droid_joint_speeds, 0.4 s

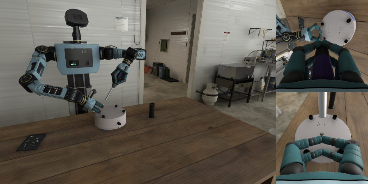R joints 51 23 -70 78 -75 56 -159, 460 78 888, -16 80 -57, 98 19 0, 0, tips 19 -5 108, 19 5 108, -19 5 109, -19 -5 109. L joints 83 73 -78 117 -69 68 133, 442 180 1054, 11 -56 -82, -1 83 -56, 0, tips 20 6 129, 19 -9 129, -19 -8 129, -19 8 129. Torso joints 725. Base. Camera 1443 -146 1320, -86 42 -30, 43 90 2

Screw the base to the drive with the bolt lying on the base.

[0.00, 0.00, 0.00, 0.00, 0.00, 0.00, 0.00, 1.00, 0.000, 0.000, 0.003, 0.000, -0.001, -0.003, 0.000, 0.000, 0.000, 0.000, 0.000, 0.000, -0.02, -0.02, -0.02, 0.01, -0.04, -0.04, 0.02, 1.00, 0.000, 0.000, 0.000, 0.000, 0.000, 0.000, 0.000, 0.000, 0.000, 0.000, 0.000, 0.000, 0.000, 0.000, 0.000, 0.000]
